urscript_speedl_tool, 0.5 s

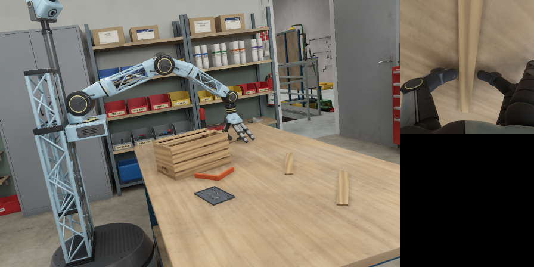R 154 484 1992, 0 100 0, 68 0 -73, 41, tips 0 -33 158, 30 125 157, 0 31 161, -30 122 159. Base. Camera 1250, -3 20 98, 99 13 0

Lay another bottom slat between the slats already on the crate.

speedl(in_tool([0.000, 0.000, -0.001, 0.00, 0.00, 0.00]), a=5)
rq_move(209)
set_thumb([0.000, 0.015, 0.000])
set_index([0.000, 0.000, 0.000])
set_middle([0.000, -0.012, 0.000])
set_ring([0.000, -0.003, 0.003])
set_base([0.000, 0.000, 0.000])
